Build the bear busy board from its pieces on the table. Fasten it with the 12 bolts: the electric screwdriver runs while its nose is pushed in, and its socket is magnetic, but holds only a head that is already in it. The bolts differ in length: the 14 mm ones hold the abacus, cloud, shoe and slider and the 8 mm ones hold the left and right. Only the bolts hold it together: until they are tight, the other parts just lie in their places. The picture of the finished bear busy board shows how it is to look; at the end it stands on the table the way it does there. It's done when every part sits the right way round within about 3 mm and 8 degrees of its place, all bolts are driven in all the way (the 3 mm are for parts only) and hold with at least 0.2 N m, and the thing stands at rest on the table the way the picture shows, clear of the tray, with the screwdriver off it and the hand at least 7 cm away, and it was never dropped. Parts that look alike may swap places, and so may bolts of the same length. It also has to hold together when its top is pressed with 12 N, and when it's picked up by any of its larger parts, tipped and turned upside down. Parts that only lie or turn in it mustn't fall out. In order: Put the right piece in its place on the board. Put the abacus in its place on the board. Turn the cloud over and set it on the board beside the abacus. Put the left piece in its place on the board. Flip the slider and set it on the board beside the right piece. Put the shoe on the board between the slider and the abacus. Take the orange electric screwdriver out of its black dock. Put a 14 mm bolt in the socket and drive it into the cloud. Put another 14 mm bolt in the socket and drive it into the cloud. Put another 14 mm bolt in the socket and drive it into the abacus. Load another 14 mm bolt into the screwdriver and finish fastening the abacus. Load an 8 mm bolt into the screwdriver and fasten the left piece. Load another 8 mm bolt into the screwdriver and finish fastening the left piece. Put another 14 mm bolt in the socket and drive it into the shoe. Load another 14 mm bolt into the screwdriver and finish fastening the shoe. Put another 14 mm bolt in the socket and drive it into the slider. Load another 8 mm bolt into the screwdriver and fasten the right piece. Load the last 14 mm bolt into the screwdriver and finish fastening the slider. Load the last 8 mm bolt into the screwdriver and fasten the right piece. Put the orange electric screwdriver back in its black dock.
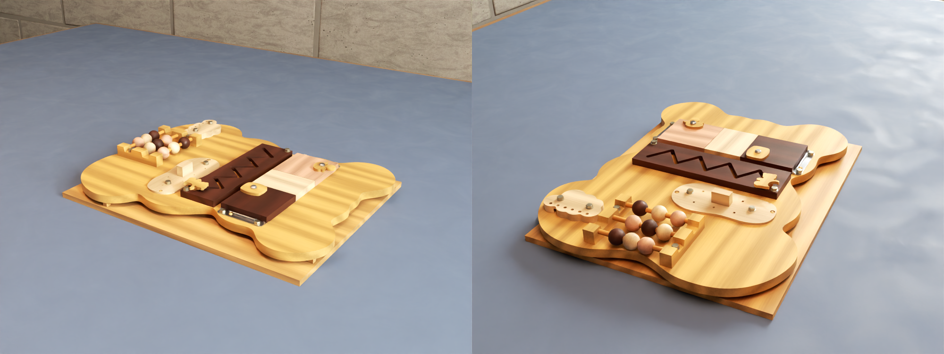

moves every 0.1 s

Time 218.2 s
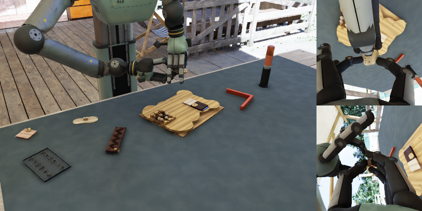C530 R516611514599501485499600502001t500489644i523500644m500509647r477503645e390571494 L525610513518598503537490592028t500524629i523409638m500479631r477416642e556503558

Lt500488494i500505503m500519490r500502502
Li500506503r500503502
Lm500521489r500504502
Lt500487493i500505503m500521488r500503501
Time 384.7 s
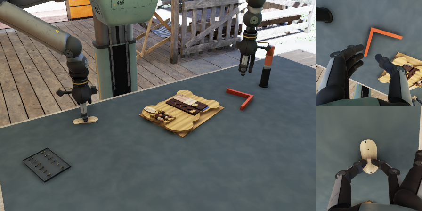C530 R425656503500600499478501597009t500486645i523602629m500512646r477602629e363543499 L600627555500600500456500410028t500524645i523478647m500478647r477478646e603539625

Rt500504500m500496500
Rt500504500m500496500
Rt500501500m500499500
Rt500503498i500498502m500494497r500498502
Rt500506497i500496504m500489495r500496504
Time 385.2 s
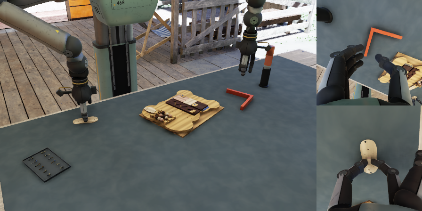C530 R425656503500600499478501597005t500488645i523602629m500511647r477602629e363543499 L600627555500600500456500410028t500524645i523478647m500478647r477478646e603539625

Rt500508496i500494505m500488494r500494505
Ri500494505m500488495r500494505
Ri500494505r500494505
Ri500494505r500494505
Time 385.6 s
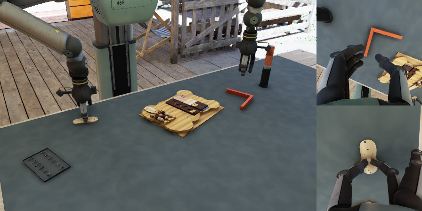C530 R425656503500600499478501597003t500489644i523596635m500509646r477596635e363543499 L600627555500600500456500410028t500524645i523478647m500478647r477478646e603539625

Ri500493505r500493505
Ri500493505r500494504
Ri500496503
Ri500496502r500496503
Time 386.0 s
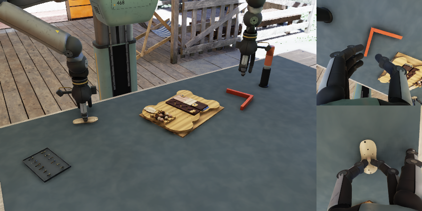C530 R425656503500600499478501597003t500489644i523589640m500509646r477589640e363543499 L600627555500600500456500410028t500524645i523478647m500478647r477478646e603539625

Ri500499501r500495503
Rr500496502
Ri500498501r500500499
Ri500499500r500499500
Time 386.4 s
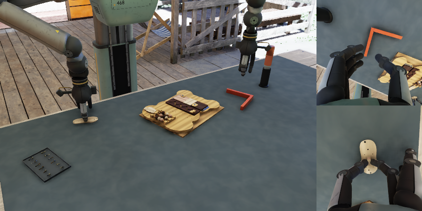C530 R425656503500600499478501597003t500489644i523588641m500509646r477584642e363543499 L600627555500600500456500410028t500524645i523478647m500478647r477478646e603539625

Rr500497502
Ri500498501r500494503
R499498501i500496502
R499495501i500495503r500498501
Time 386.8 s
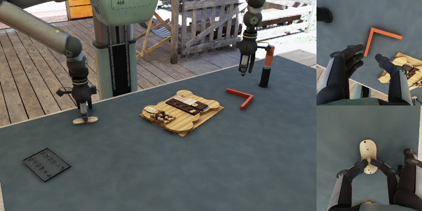C530 R425656503500600499478501597003t500489644i523585642m500509646r477580644e363543499 L600627555500600500456500410028t500524645i523478647m500478647r477478646e603539625

R500491501r500498501
R501486501i500497501
R501479500i500499500r500499500
R503474500500498500500i500499500r500499500
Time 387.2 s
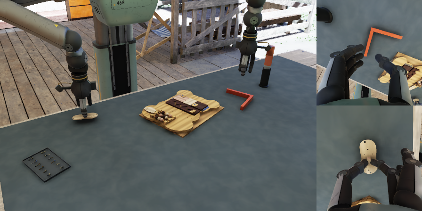C530 R425650503500600499478501597003t500489644i523580644m500509646r477579645e361541500 L600627555500600500456500410028t500524645i523478647m500478647r477478646e603539625

R509472500500494500500i500498501r500499500
R519475501500487500500i500497501
R533484503501479501500
R544491503501473501500e552492471
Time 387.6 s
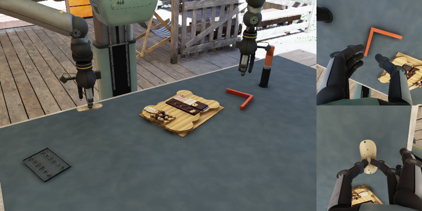C530 R434640503500600500459500591003t500489644i523578645m500509646r477578645e368538496 L600627555500600500456500410028t500524645i523478647m500478647r477478646e603539625

R550496502500469500500
R549498502500469500500
R548498504500468500500
R547497504500468499500e554495488
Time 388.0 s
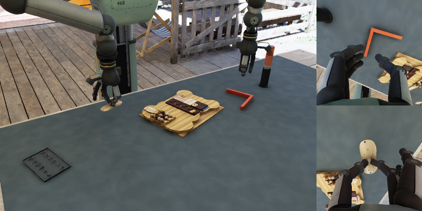C530 R456639504499600500422500562003t500489644i523577645m500509646r477577645e393536485 L600627554500600500456500410028t500524645i523478647m500478647r477478646e603539625

R546497503500469499500
R549497502500468499500
R551499503500468500500
R554498503500468500500
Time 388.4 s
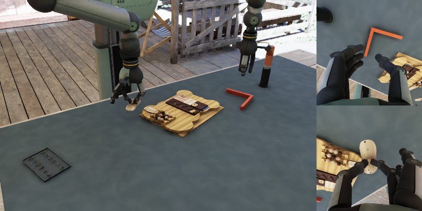C530 R478638504500600500402500518003t500489644i523577645m500509646r477577645e416534483 L600627555500600500456500410028t500524645i523478647m500478647r477478646e603538625

R552498502500468500500
R551498501500468499500e549494510
R549497501500468499500 Le500501497
R550497501500468499500
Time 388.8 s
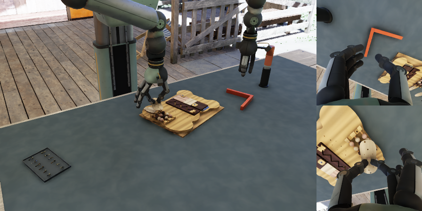C530 R501637505499600500405499469003t500489644i523577645m500509646r477577645e439531487 L600628555500600500456500410028t500524645i523478647m500478647r477478646e603539625

R552498502500468499500
R547503503501471500500
R539504501500476499500
R525509500500483499500
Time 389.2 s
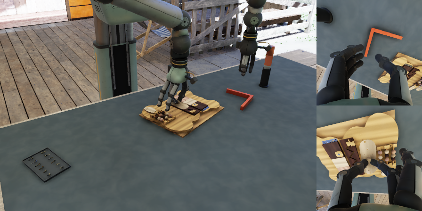C530 R522638505499600501426500432003t500489644i523577645m500509646r477577645e458530495 L601628555500600500456500410028t500524645i523478647m500478647r477478646e603538625

R510515500500491499500
R501515499
R499507499
R498501500
